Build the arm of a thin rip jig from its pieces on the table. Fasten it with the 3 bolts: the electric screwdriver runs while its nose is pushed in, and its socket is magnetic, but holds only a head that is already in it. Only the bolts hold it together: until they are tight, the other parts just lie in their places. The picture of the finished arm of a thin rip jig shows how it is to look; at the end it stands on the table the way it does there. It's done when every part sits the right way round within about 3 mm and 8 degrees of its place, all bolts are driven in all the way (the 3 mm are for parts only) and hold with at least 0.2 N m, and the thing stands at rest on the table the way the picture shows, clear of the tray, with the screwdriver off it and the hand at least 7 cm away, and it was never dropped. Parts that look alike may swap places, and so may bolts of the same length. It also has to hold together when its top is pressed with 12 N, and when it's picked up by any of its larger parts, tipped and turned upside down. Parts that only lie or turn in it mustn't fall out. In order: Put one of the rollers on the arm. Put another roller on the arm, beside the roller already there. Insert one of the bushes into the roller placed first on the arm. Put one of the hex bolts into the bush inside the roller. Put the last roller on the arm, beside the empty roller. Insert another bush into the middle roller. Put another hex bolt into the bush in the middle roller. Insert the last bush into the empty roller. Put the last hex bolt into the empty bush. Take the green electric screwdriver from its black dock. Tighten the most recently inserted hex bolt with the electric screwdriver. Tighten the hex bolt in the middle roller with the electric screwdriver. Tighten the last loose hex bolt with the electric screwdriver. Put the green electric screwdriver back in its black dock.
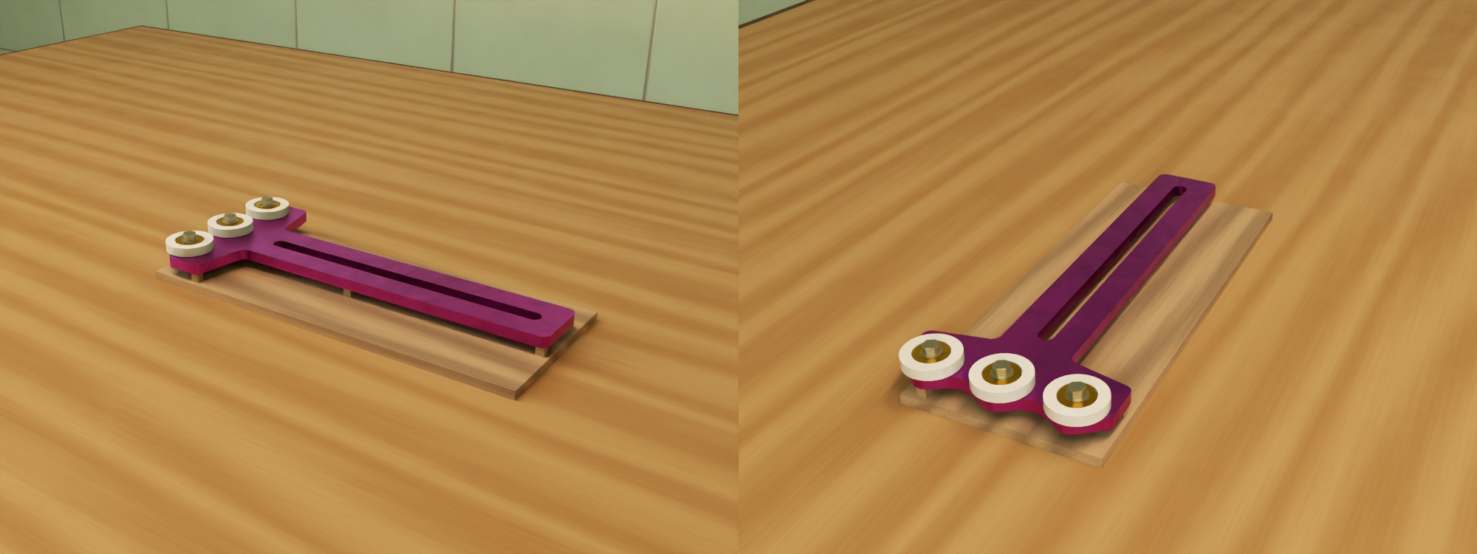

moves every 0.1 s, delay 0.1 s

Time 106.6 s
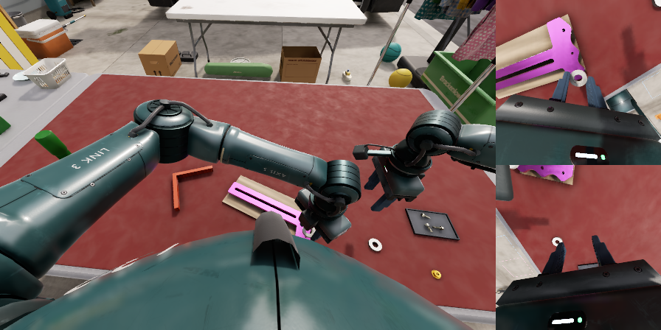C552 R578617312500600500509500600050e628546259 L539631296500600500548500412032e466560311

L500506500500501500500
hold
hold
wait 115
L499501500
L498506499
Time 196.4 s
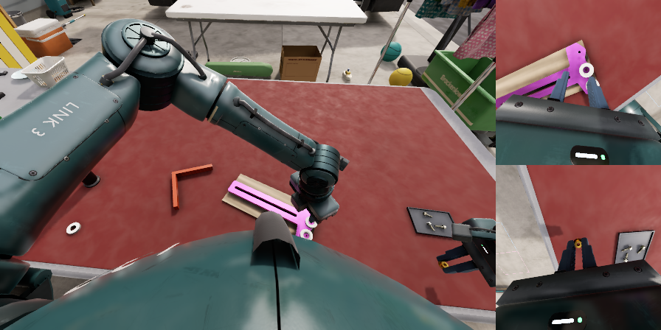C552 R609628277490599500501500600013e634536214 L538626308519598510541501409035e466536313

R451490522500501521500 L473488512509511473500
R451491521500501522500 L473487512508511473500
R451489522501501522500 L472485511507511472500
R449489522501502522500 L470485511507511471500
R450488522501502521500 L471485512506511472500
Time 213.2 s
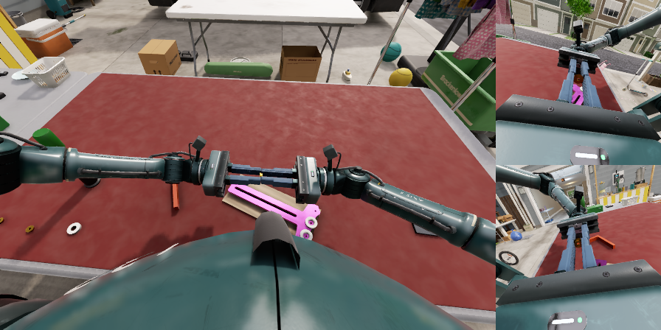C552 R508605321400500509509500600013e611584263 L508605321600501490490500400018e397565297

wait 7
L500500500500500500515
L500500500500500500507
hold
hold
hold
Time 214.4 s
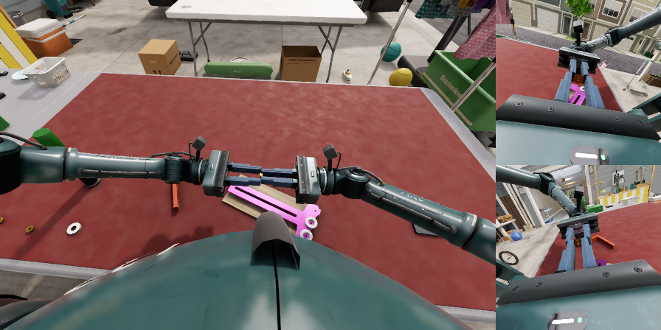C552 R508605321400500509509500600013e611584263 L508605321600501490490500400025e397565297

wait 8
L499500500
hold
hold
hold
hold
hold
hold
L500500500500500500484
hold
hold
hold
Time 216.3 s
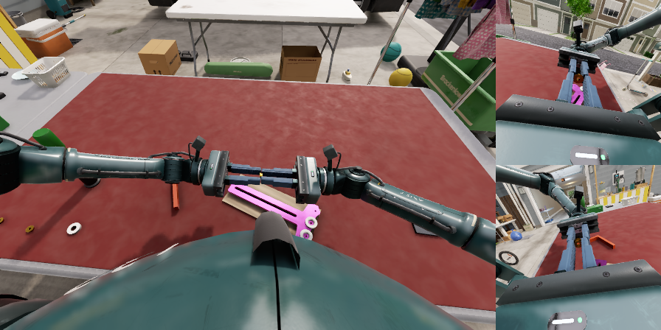C552 R508605321400500509509500600013e611584263 L508605321600501490490500400019e397565296

hold
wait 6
R500500500500500500514
R500500500500500500512
hold
hold
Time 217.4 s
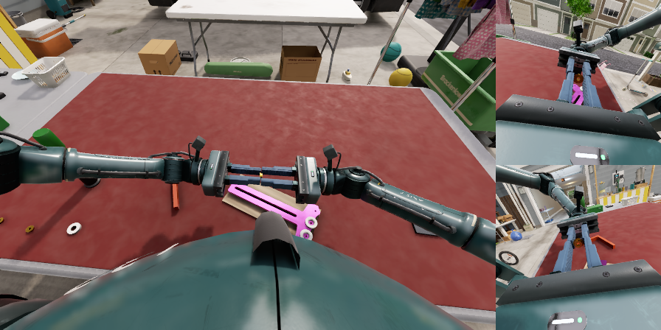C552 R508605321400500509509500600025e611584263 L508605321600501490490500400018e397565296

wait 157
R503500500 L498500500500500501500
R511500499 L493501500501501503500
R516500499 L490501499501501505500
R511500499 Le493503493
Le494516488
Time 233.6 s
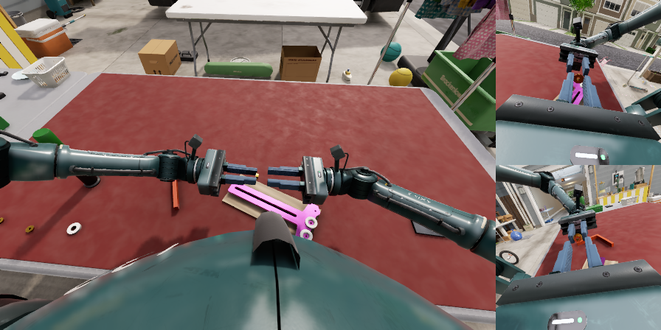C552 R513605321400500509509500600025e613583261 L505606321599505490490501401018e395562296

Le495521486
Le496520486
Le498520486
L500500500e499520486
Le500521486
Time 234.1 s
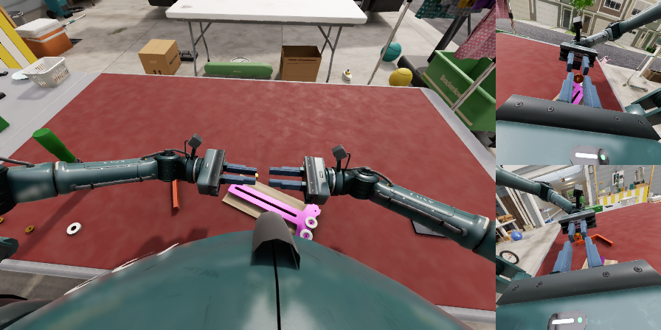C552 R513605321400500509509500600025e614583260 L505606321599506490490500401018e393572289

Le501521485
Le503521485
Le504521485
Le505521485
Le507521484
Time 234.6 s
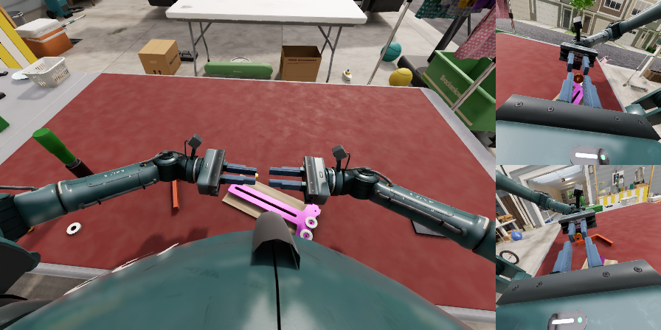C552 R513605320400500509509500600025e614583260 L505606321599506490490500401018e394583281

R500500500500500500505 Le509522484
R511502499500501496500 L504504497501502508500e506511494
R528505498499503489500 L509509492502504519500
R536507497498505481500 L513510490504505527500
R535510497496506474500 L513512489505505531500
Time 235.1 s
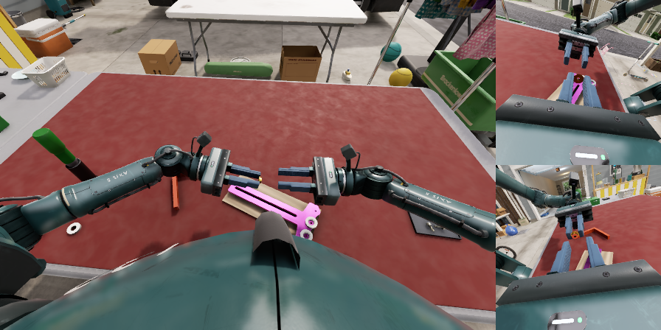C552 R521607320401511512512500599030e618579258 L508608319596524486486500401018e396588278

R532511497495507471500 L512512488505506532500
R530511496494508470500 L511512488506506531500
R530510495493508470500 L513513488507504532500e531474537
R532510496492508471500 L517514485507502532500
R534510497491508471500 L523515483507499531500
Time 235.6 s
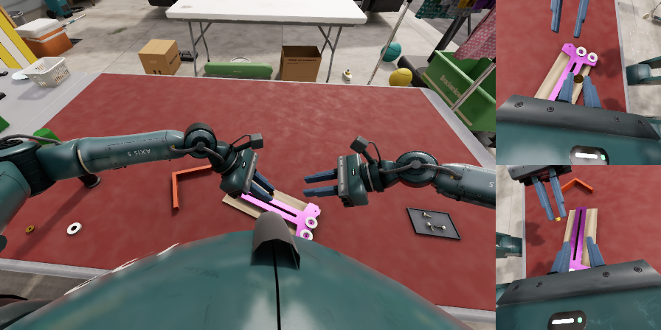C552 R538613317424562520526500597030e629554256 L515615312565574484476500403018e404571299

R535509497490508471500 L530515480507496530500
R536508496489510471500e497480511 L534514478506494529500
R537508495489513472500 L535514476505492528500
R536507495489518478500 L531513478504493524500
R536505494490524484500 L527511480503494520500
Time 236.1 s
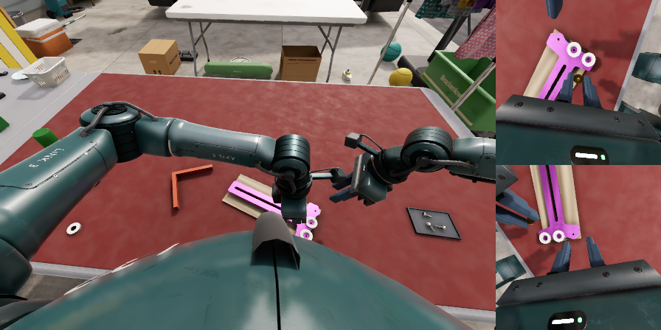C552 R557617315469594516545500589030e628541260 L532623301518598497485500401018e443563313

R534504494493528490500 L519510485502496513500
R530503495495531494500 L510510490501499509500
R527503496494531494500e502497494 L503509495
R529504496494532495500
R531505495494532496500 L501501499
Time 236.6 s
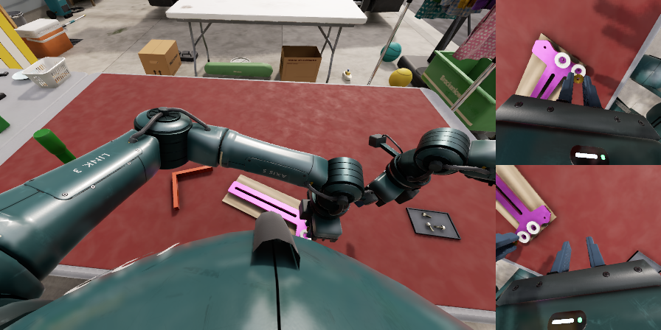C552 R575620312490599514584501554030e630541256 L539629296500600500491500400018e465564310

R530506494494532497500
R529506495495532498500
R528505495495531499500
R529505495494531500500
R529505495494531501500
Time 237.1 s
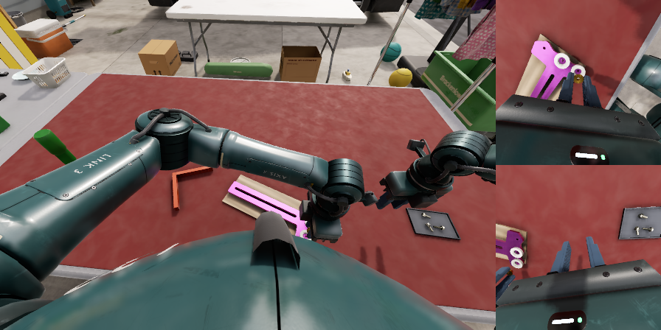C552 R591623310500600506600500497030e632542250 L539629295500600500490500400018e465564310

R529504495495531501500
R528503494495531501500
R527503494495530502500
R528503495495530503500
R527504496496530503500
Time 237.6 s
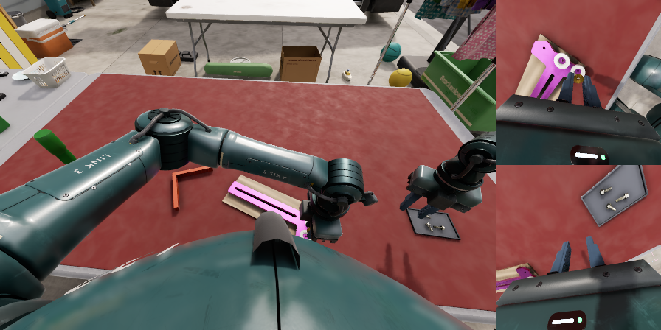C552 R606625307497600497581500442030e633543244 L539629295500600500490500400018e465564310

R526504496497531504500
R526504495497531504500
R526504496497530504500
R526504496498530505500
R527504496499531505500
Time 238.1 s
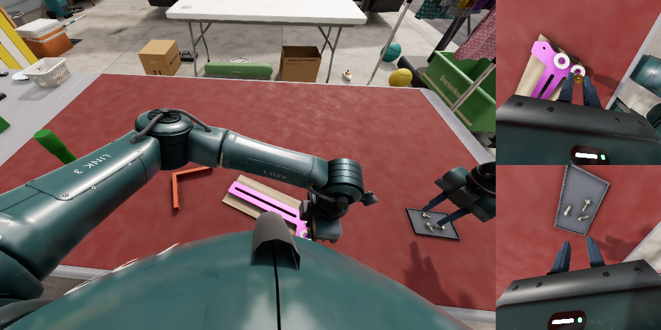C552 R620627304486599495536500407030e634543239 L539629295500600500490500400018e465564310

R527504496499530505500
R526504496499529505500
R523507497500525504500
R517513498501519503500
R510515499501512502500
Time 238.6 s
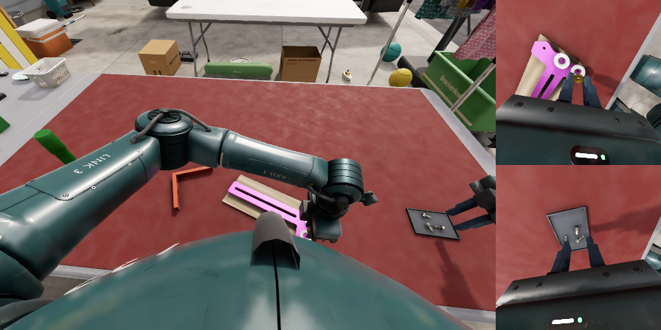C552 R634630303477597504484500401030e635544234 L539629295500600500490500400018e465564310

R504516500
R501511501
R500505500
hold
hold
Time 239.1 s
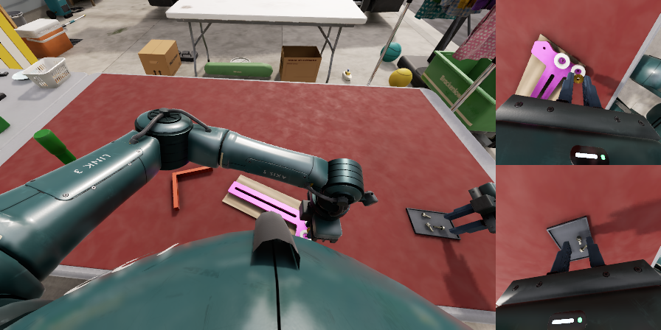C552 R636636303476597506477500403030e635545236 L539629295500600500490500400018e465564310

hold
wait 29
L499506500
L498514500
L497516500
L498513500
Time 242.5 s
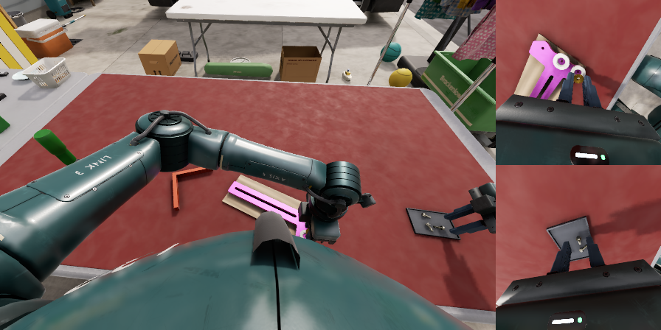C552 R636636302476597506477500403030e635545236 L539632295500600500490500400018e465565310

L499509500
L500505500
L500503500
L500502500
L500503500
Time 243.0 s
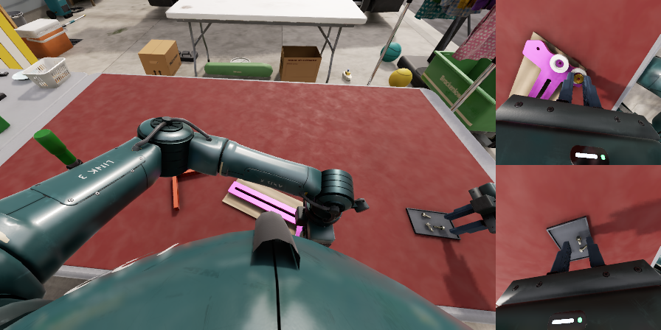C552 R636636302476597506477500403030e635545236 L538636295500600500490500400018e465567309

L500503500
hold
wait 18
L500501500
L500502500
L500502500
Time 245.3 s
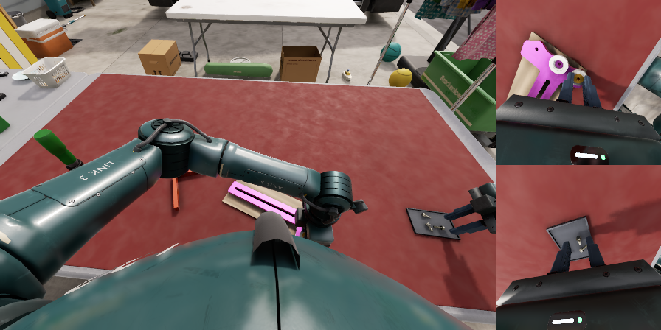C552 R636636302476597506477500403030e635545236 L538637296500600500490500400018e465568309

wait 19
L500501500
hold
L500500500
L500500500500500500515
L500500500500500500506
hold
hold
hold
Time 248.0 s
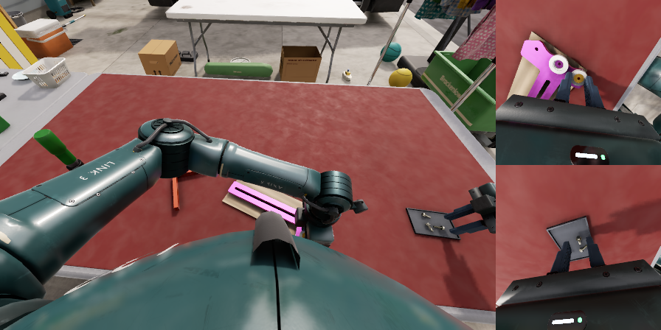C552 R636636302476597506477500403030e635545236 L538637295500600500490500400024e465568309

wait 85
R500500500500500500485
R499504500500502500500
R497510500500504500500
R497513500500504500500
R499513500
R500510500
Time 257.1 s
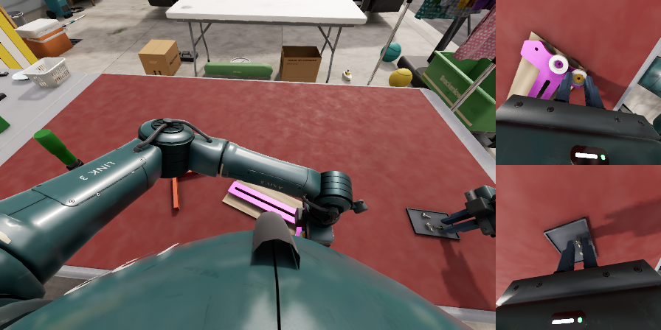C552 R635639302476597507473500404015e634546237 L538637295500600500490500400024e465568309

R500507500
hold
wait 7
R500501500
hold
hold
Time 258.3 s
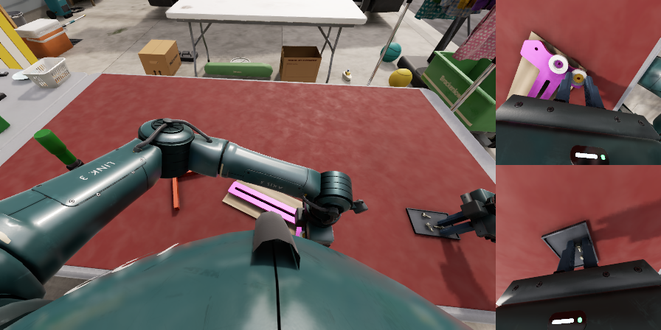C552 R635642302476597507473500404015e634547238 L538637295500600500490500400024e465568309

R500501500500500500485
hold
R501501501
hold
hold
R500501500
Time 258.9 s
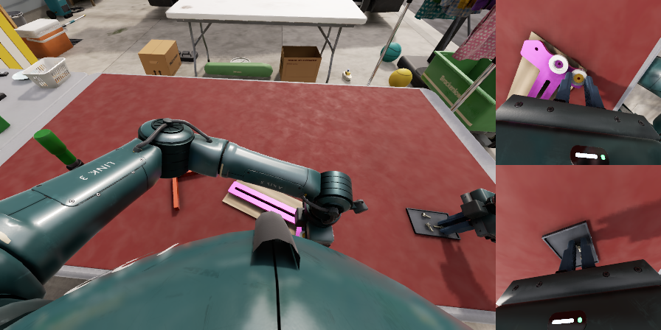C552 R635642303476597507473500404011e634547238 L538637295500600500490500400024e465568309

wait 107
R500499500 L500498500
R500490500 L500490500
R499480499500499499500 L496482500500499500527
R495473498499492499500 L481483501500497500500
R490472498499485498500 L465489503500496500500
R485481498499477496500 L454495504500495500500
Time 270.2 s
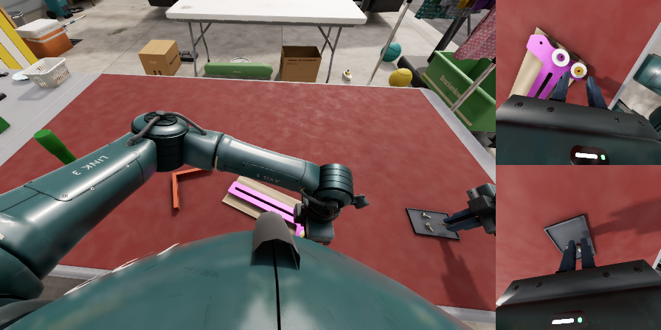C552 R634635302477597506478500403011e635545235 L534631296500600500492500400036e461565311

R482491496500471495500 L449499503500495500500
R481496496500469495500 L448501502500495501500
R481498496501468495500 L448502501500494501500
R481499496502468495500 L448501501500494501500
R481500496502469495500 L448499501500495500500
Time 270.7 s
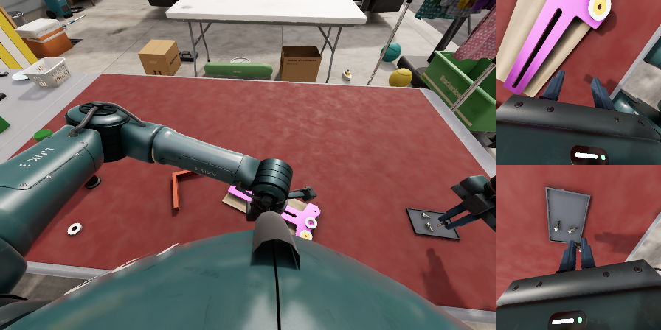C552 R625629300486599496530500404011e635544234 L508630297501600500502500400051e435563313

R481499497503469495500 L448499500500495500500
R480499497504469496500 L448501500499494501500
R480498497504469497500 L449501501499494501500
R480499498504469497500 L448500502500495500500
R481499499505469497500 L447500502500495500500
